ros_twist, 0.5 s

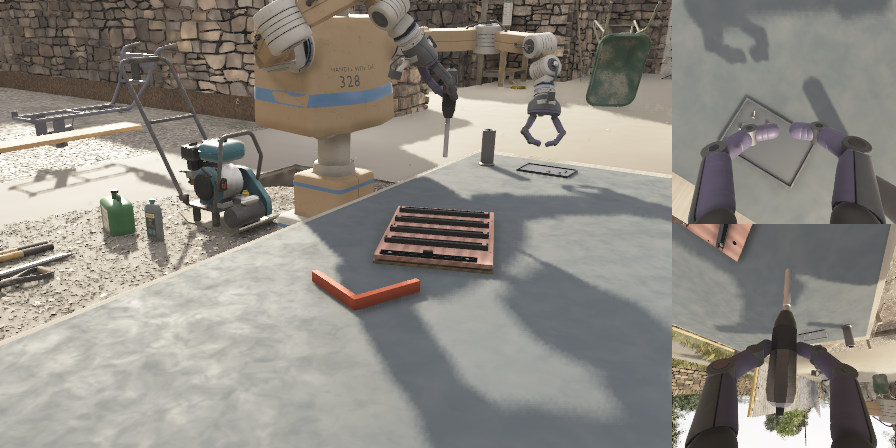R 446 -153 1027, 34 55 -77, -87 50 -2, 22, tips 0 -20 146, 0 19 144. L 522 302 839, 22 -42 -88, -84 -55 5, 10, tips 0 14 130, 0 -13 130. Base. Camera 1090 -1410 1196, -57 75 -33, 79 61 0

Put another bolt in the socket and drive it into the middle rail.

right_twist: {linear: {x: -0.001, y: -0.002, z: 0.000}, angular: {x: 0.00, y: 0.00, z: 0.00}}
right_gripper: {position: 0.007}
right_thumb: {thumb_x: 0.000, thumb_y: 0.000, thumb_z: 0.000}
right_index: {index_x: 0.000, index_y: 0.000, index_z: 0.000}
left_twist: {linear: {x: 0.031, y: 0.024, z: -0.075}, angular: {x: 0.39, y: 0.18, z: 0.07}}
left_gripper: {position: 0.010}
left_thumb: {thumb_x: 0.000, thumb_y: 0.000, thumb_z: 0.000}
left_index: {index_x: 0.000, index_y: 0.000, index_z: 0.000}
cmd_vel: {linear: {x: 0.000, y: 0.000}, angular: {z: 0.000}}
